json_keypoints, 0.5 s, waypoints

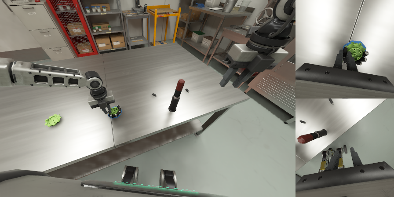R 405 -260 269, 0 0 -100, 0 -100 0, 34. L 396 257 32, -7 0 -100, 45 -89 -3, 13. Base. Head 5 50. Camera 116 7 501, 64 6 -77, 9 -100 0
{"right": {"points": [405.0, -259.5, 389.2, 405.3, -232.4, 269.1, 405.5, -286.9, 269.2]}, "left": {"points": [405.1, 257.2, 151.6, 403.8, 242.3, 31.4, 388.9, 271.5, 32.4]}, "base": [0.0, 0.0, 0.000], "head": [0.088, 0.874]}

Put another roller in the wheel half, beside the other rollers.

{"right": {"points": [405.4, -259.4, 389.1, 405.7, -232.3, 269.1, 405.9, -286.8, 269.2]}, "left": {"points": [405.1, 257.2, 152.6, 407.5, 235.6, 32.2, 385.7, 278.1, 33.6]}, "base": [0.0, 0.1, 0.000]}
